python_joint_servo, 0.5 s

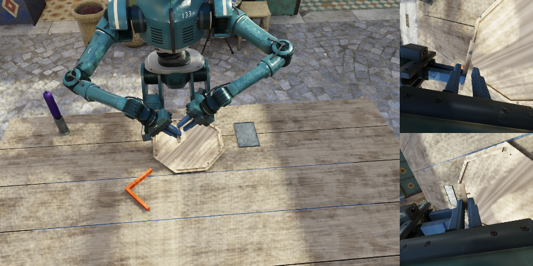R joints 60 34 -69 94 -86 59 48, 475 -8 151, 0 70 -71, -1 -71 -70, 8. L joints 82 41 -98 101 -67 41 -136, 449 18 165, -1 -71 -70, 0 70 -71, 22. Torso joints 398. Base. Camera 1291 6 1064, -66 6 -75, 9 100 0
right.servo_j([1.047, 0.597, -1.209, 1.639, -1.493, 1.025, 0.830])
right.gripper.move(0.008)
left.servo_j([1.432, 0.711, -1.719, 1.768, -1.172, 0.712, -2.373])
left.gripper.move(0.022)
torso.move(0.398)
base.move(0.000, 0.000, 0.000)

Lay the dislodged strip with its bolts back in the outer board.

right.gripper.move(0.000)
left.servo_j([1.409, 0.680, -1.737, 1.769, -1.208, 0.671, -2.351])
